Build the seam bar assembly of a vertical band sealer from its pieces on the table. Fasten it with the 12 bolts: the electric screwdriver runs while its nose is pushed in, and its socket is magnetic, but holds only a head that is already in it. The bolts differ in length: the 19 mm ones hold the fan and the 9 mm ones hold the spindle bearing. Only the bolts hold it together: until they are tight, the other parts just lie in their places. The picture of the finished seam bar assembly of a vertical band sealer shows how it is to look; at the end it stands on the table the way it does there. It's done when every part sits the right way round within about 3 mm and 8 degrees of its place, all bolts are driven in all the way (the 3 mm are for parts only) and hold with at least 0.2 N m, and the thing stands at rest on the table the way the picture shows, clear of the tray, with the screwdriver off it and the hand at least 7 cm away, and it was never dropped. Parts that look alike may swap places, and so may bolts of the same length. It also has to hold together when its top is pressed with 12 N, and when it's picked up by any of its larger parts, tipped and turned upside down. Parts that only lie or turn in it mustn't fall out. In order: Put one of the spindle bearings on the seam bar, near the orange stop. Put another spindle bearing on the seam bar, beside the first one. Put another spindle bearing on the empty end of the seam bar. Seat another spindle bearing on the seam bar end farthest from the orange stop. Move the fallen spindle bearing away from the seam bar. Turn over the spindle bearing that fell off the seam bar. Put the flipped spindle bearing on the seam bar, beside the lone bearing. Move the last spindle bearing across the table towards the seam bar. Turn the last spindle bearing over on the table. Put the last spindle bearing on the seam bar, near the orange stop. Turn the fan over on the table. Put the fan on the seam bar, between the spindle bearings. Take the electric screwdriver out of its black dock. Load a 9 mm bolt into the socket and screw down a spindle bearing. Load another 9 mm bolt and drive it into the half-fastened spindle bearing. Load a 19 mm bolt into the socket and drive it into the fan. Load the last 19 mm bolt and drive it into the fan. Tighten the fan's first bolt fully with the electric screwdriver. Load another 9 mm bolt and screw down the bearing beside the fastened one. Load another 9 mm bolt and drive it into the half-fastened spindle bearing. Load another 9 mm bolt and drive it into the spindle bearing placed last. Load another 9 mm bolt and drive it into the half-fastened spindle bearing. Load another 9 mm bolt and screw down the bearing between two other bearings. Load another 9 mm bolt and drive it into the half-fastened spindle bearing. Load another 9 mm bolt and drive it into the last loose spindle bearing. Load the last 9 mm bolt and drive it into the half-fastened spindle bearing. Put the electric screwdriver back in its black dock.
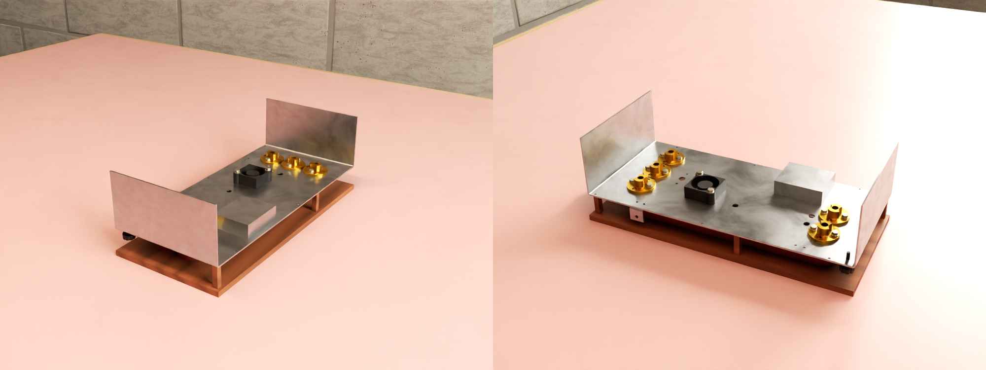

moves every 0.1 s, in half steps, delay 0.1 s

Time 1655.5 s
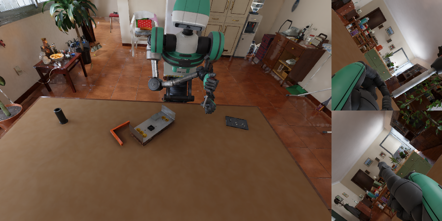C542 R588606419573491432432488428000t567593580i522538571m505532559r489531559l472540570e498654483 L575654427419479445443507582000t517461606i519448608m507455563r490457556l478458551e608662556

L500498500i501503498m500500502r500501502
L499496502t500498499m500501503r500501503l501501502
Lt500499499m500501503r500501503l500501502
Li500502498m500500503l500501503
